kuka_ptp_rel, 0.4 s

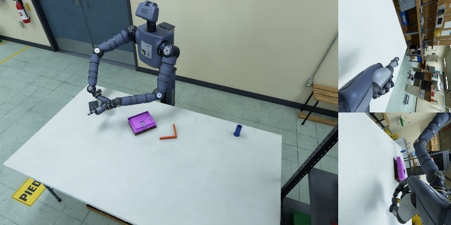R joints 76 19 -128 56 5 50 17, 561 -31 806, 33 50 -80, -64 74 20, 0, tips 18 37 106, 19 53 108, 6 45 63, -10 43 56, -22 42 51. L joints 34 11 -40 70 42 -18 118, 698 -28 948, 44 -88 18, -70 -21 68, 0, tips 65 -95 80, 22 -32 66, 5 -29 62, -11 -29 62, -28 -38 71. Torso joints 745. Base. Camera 1104 1195 2042, -51 -49 -71, -69 72 0

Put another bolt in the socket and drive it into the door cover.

R: PTP_REL {A1 0.20, A2 0.06, A3 -0.03, A4 -0.26, A5 -0.03, A6 0.42, A7 0.17}
L: PTP_REL {A1 -0.02, A2 -0.02, A3 0.08, A4 0.10, A5 -0.10, A6 -0.12, A7 0.05}
